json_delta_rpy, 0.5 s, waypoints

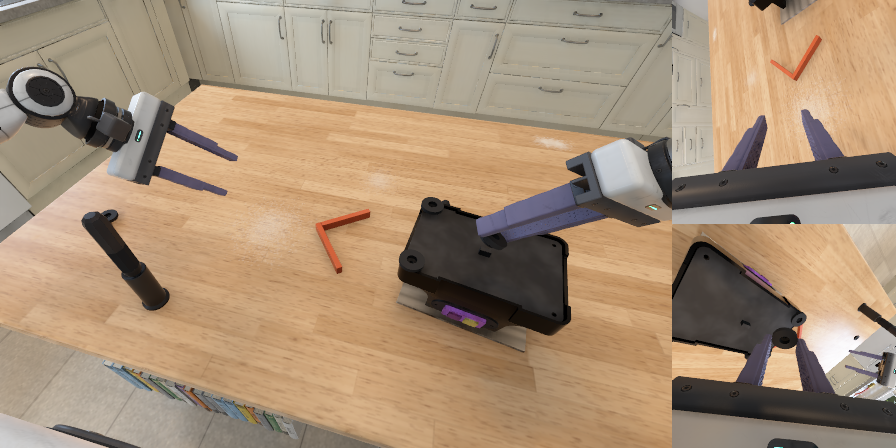R 482 -116 230, 20 57 -80, -41 79 46, 39. L 551 343 177, 47 -53 -71, -81 5 -58, 56. Base. Head 15 47. Camera 147 20 549, 66 18 -73, 26 -97 0

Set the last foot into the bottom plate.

{"right": {"position": {"x": -34.7, "y": -98.5, "z": -43.0}, "rotation": {"roll": -23.5, "pitch": -10.2, "yaw": 4.5}, "grip": 0.23}, "left": {"position": {"x": -3.3, "y": 127.8, "z": -40.1}, "rotation": {"roll": 29.8, "pitch": -0.1, "yaw": -7.8}, "grip": 0.45}, "base": {"forward": 0.0, "left": -0.1, "turn_left": 0.0}}
